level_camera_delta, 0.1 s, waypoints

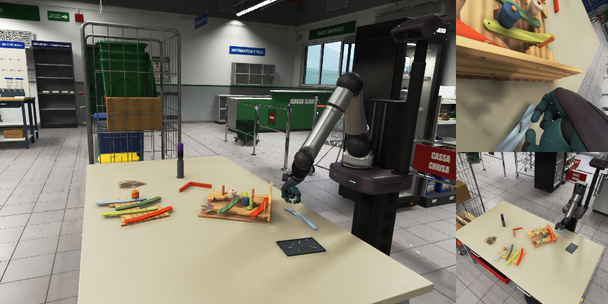R 306 523 1321, 32 95 -1, -58 21 79, 4, tips 18 33 107, 18 61 108, 6 43 74, -10 40 66, -21 39 59. Base. Camera 573, 1 22 98, 100 -3 0

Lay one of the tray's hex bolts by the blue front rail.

R497499501489470500501t500500500i501500500m500500500r500500500l500500500 B500500500
